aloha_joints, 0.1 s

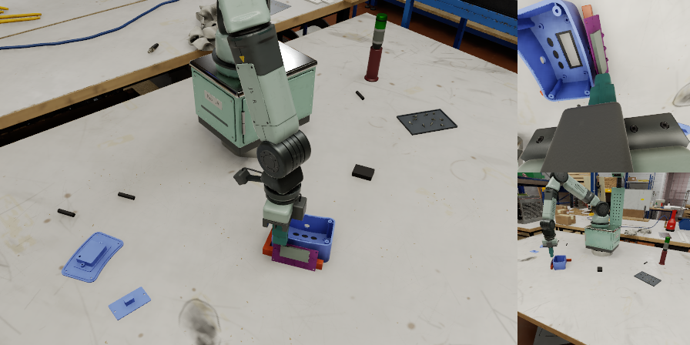R joints 43 51 18 114 -41 22 -27, 381 -235 71, 0 0 -100, 55 -83 0, 0. Camera 875 -688 816, -59 48 -65, 63 78 0
[0.749, 0.885, 0.318, 1.987, -0.708, 0.378, -0.463, 0.00]

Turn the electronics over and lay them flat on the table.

[0.746, 0.889, 0.315, 1.984, -0.710, 0.376, -0.462, 0.00]
